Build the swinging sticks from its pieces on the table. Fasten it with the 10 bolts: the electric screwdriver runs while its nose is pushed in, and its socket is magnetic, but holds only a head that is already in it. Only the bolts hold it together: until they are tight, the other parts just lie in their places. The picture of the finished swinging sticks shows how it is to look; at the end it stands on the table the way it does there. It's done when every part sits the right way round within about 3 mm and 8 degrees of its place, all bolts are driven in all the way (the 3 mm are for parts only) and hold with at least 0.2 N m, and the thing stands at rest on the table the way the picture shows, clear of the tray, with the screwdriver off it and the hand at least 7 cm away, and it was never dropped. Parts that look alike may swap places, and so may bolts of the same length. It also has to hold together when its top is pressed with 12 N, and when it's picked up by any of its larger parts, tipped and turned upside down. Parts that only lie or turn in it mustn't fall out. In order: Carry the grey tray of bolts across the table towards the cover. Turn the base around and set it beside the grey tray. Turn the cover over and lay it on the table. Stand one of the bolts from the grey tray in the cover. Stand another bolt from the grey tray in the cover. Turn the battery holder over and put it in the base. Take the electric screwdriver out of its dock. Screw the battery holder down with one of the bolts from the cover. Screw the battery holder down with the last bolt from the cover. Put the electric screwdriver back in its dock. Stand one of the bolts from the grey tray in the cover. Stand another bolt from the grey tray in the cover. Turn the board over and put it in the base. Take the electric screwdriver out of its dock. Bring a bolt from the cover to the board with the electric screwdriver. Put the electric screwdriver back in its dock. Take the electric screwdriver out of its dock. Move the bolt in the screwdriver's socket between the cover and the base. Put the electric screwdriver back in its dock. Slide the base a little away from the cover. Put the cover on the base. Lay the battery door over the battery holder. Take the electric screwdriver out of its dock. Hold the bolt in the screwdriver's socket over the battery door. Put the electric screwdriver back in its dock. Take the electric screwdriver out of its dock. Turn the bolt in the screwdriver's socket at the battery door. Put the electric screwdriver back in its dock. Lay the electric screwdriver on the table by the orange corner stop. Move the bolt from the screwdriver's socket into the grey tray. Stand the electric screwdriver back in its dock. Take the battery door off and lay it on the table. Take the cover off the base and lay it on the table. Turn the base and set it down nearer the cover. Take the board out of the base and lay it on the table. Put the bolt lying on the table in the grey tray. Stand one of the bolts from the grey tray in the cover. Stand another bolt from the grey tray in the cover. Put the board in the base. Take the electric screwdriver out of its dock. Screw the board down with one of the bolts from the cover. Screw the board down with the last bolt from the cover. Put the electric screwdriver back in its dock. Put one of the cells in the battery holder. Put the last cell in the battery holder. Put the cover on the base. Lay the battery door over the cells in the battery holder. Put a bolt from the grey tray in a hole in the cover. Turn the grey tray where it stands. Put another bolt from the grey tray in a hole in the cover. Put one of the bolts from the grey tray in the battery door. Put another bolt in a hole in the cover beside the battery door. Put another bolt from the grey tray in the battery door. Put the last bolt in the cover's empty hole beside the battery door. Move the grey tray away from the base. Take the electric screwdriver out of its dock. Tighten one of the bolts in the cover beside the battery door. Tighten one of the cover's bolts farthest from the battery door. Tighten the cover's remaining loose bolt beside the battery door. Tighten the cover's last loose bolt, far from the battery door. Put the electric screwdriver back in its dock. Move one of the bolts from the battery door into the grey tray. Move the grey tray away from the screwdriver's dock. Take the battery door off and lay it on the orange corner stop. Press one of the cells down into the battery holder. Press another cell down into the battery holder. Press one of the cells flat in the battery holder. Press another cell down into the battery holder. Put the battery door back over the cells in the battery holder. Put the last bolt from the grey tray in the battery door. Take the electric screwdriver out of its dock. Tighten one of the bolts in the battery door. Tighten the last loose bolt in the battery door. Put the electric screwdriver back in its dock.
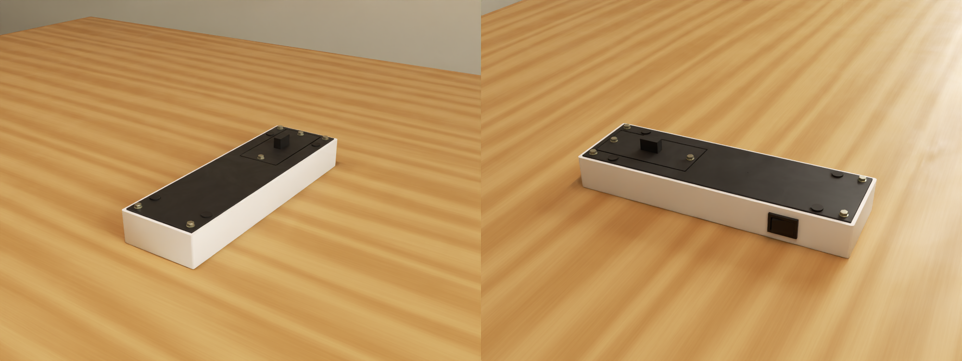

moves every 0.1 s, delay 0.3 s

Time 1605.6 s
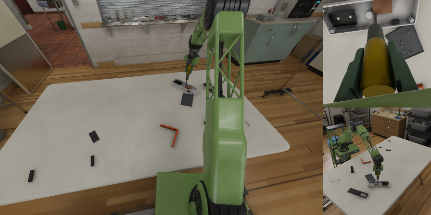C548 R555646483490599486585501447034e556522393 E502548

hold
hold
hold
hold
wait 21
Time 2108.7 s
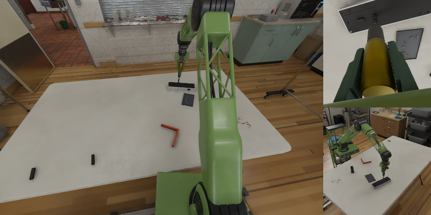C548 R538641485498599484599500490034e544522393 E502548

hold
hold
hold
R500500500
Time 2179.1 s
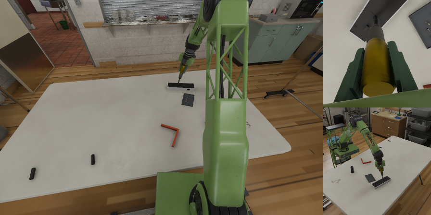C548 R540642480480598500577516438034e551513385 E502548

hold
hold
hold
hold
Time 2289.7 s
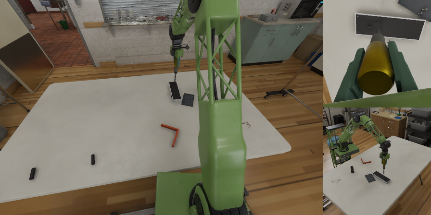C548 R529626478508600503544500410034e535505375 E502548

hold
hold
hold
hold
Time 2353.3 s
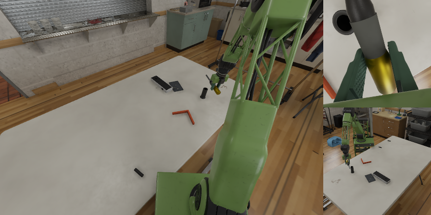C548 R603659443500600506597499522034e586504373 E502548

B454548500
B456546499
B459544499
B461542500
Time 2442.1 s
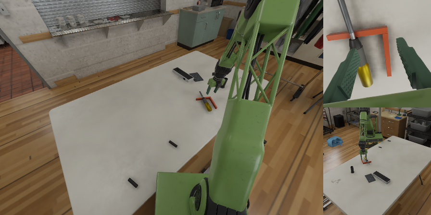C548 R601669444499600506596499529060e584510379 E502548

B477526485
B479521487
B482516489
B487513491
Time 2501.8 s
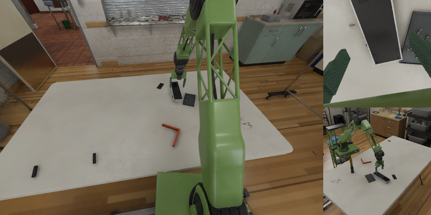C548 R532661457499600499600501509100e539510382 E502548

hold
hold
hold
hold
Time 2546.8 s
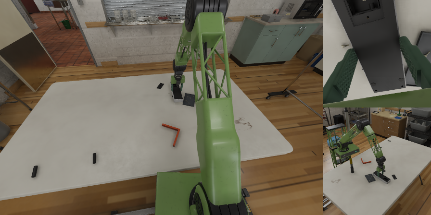C548 R532678464502600499599499510070e538523393 E502548

R505490501500497500500
R510494502500495500500
R519498503500491501500
R528502504500486501500
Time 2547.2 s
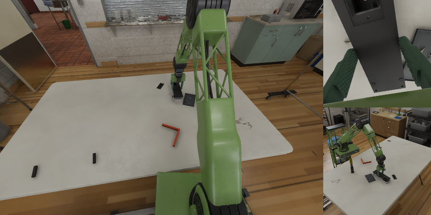C548 R532673464501600499599499511070e538520391 E502548

R535502505500483501500
R538501505501481501500
R541499506501480501500
R542499507500480500500
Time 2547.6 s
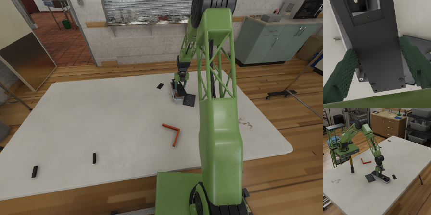C548 R541672465501600499597499525070e544519391 E502548

R541501507500481500500
R539502505501481501500
R540502504501480501500
R540502505501480500500
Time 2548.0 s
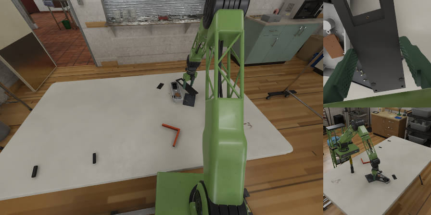C548 R558672468500600500585500553070e555520392 E502548

R540501505501480500500
R539499505501480500500
R541500506501480500500
R541503507501480501500
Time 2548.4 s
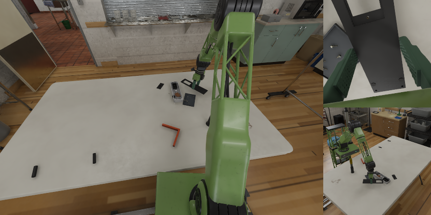C548 R576672470499600501565500576070e567523393 E502548

R538503508501482501500
R532502508501484500500
R524501506501487500500
R516500502501492500500
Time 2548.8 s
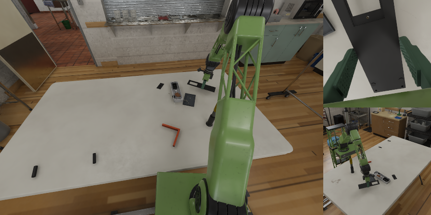C548 R595673473497600502538499593070e579526393 E502548

R509499500500496500500
R503500500500498500500
R501501500
hold
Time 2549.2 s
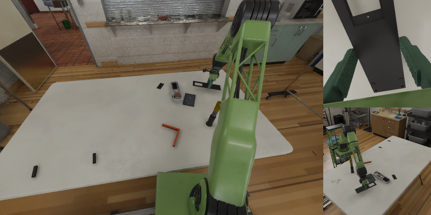C548 R606673475497600503519498598070e586529394 E502548

hold
hold
hold
hold
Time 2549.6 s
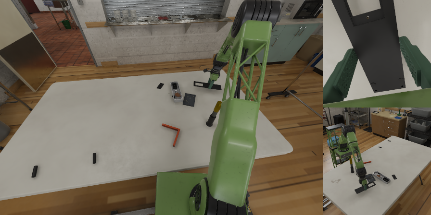C548 R607674475497600503517498598070e587530394 E502548

B500500498
B500500488
B500499472
B500499462
B500499465
B500499479
R499499500
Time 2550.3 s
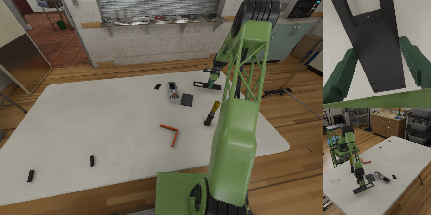C548 R607673475497600503517498598070e587530394 E502548

hold
hold
hold
hold
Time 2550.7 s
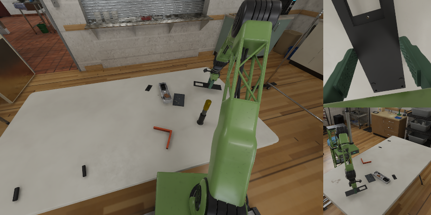C548 R607674475496600503517498598070e587530394 E502548

hold
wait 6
R500504500
R499511501
R499518501
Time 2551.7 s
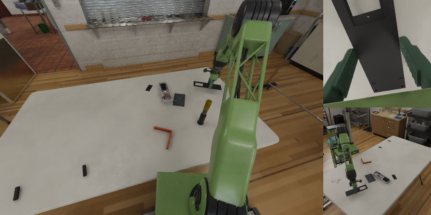C548 R607673475497600503517498598070e587530394 E502548

R499521501
R500518500
R500513500
R500509500
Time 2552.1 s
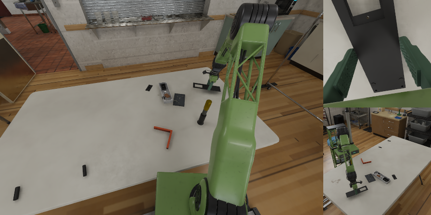C548 R607679476497600503517498598070e587532396 E502548

R500507500
hold
R500501500
hold
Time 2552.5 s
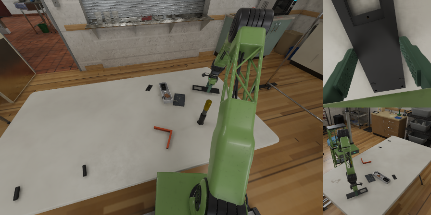C548 R607685476497600503517498598070e588536399 E502548

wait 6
R500501500500500500514
R500501500500500500513
hold
hold
hold
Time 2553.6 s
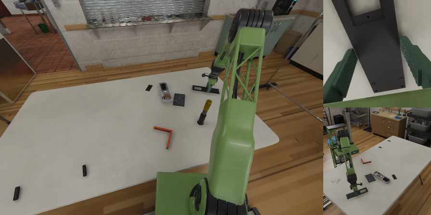C548 R607686476497600503517498598079e588537399 E502548

R500491500
R500478500
R493471499500502500500
R484472496499506500500
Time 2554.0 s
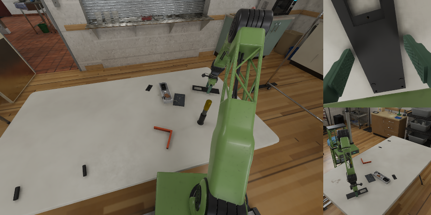C548 R606685476497600503517498598083e588537399 E502548

R470479493499510500500
R456488490499514500504
R450494489499517499500
R452494489499518499500
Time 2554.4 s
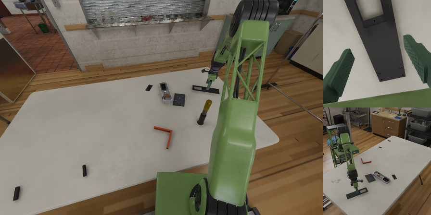C548 R601673474497600502524498597083e585529394 E502548

R451495490499518500500
R449498491499517500505
R448498490499517500500
R447495489499518500500
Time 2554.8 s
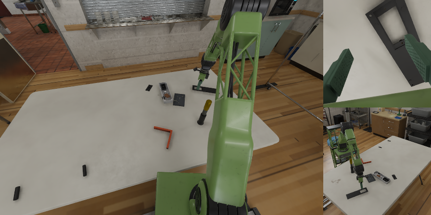C548 R580670470498600502548499588087e571522391 E502548

R448495490499518499500
R450497492499517499504
R451497491499517500500
R450495489499517500505
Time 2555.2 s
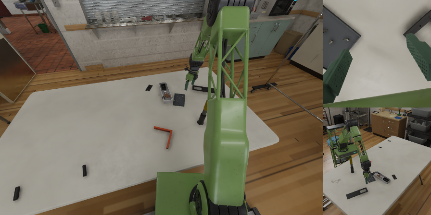C548 R556669465499600501570500571092e557518389 E502548

R450494490499517500500
R450494492500517500500
R454496493500517499500
R459497492499515499500
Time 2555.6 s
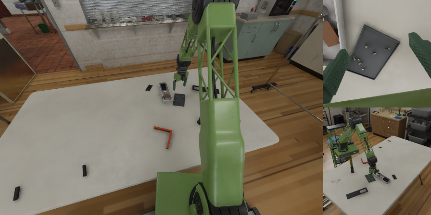C548 R534667461500600500587500550101e542515387 E502548

R469498493499512500500
R478498494500508500500
R487499497500505500500
R493500499
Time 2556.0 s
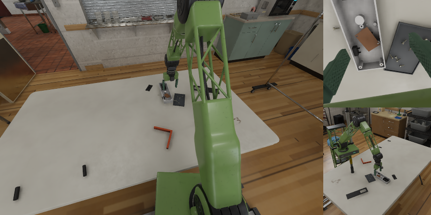C548 R515665457501600499596499528100e529513384 E502548

R497500500
R499500500
hold
hold
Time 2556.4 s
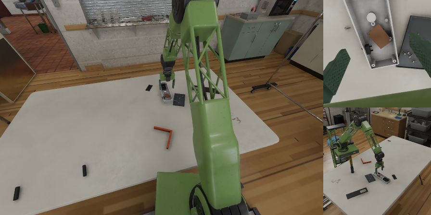C548 R509665456501600499598499521100e524513382 E502548

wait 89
R499502502500500500495
R498511508
R496522513500500500488
R495528516
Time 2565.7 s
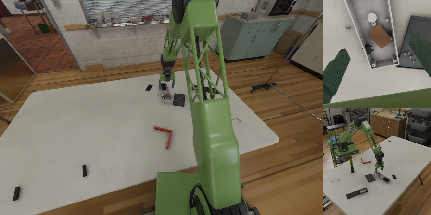C548 R509665456501600499598500521100e524513382 E502548

R495527516
R497522511
R498516506
R499512501
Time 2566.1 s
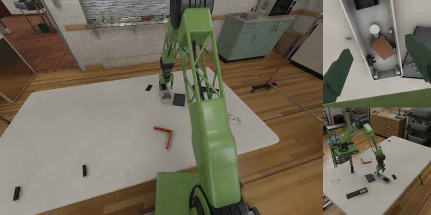C548 R508673461501600498598500521088e523520389 E502548

R500512499
R501509499
R501506500
hold
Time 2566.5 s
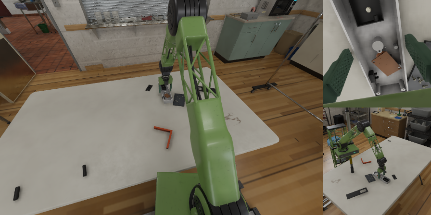C548 R507681464501600499598500521088e521526394 E502548

hold
R500499500500501500481
hold
hold
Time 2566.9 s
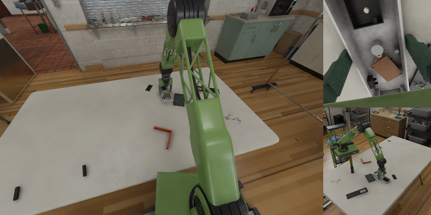C548 R507684464501600499598499521088e521528395 E502548

hold
R500500500
hold
hold
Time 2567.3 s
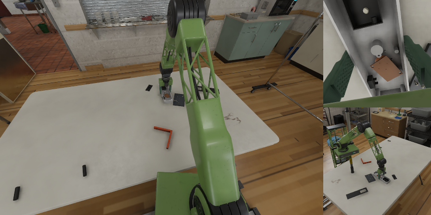C548 R507684464501600499598500520077e521528395 E502548

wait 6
R500498500
R500488500500499500500
R502480501500497500500
R506481505500492500500
R509490510500487500500
R511495512500483500500
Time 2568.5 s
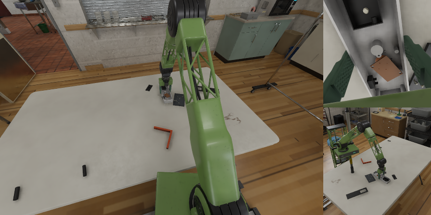C548 R507682464501600499598500521076e521527394 E502548

R511496514500482500500
R511497514500482500500
R512497513500482500500
R512497514500482501500
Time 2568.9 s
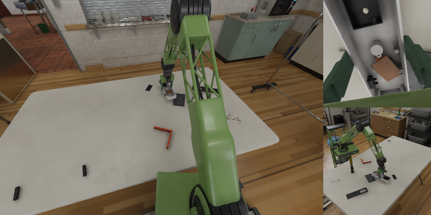C548 R511676468501600499592500539076e524525393 E502548

R511498514500481501500
R511497513500481500500
R512496512501482500500
R512496513501482500500
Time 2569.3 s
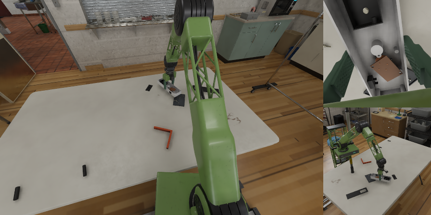C548 R516675474501600499577500564076e528527396 E502548

R512497513500482500500
R511497515500482500500
R510497515500482500500
R511497514500483500500
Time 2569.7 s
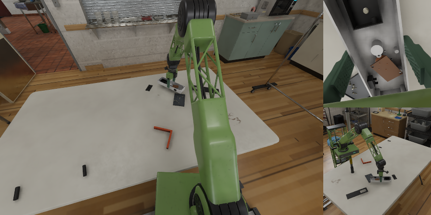C548 R521674480501600500555499583076e532529398 E502548

R511499512501484500500
R508504509501488500500
R504509505500493500500
R502514503
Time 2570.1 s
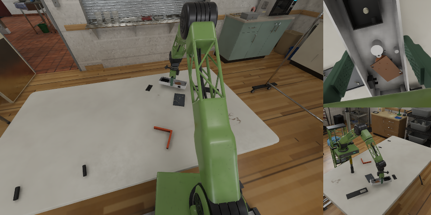C548 R526673486501600500530500595076e535532400 E502548

R502516501500499500500
R501516500
R500513500
R500509500
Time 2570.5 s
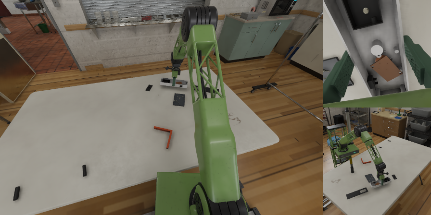C548 R528677489500600501518499598076e537536403 E502548

R500506499
R500503499
hold
hold
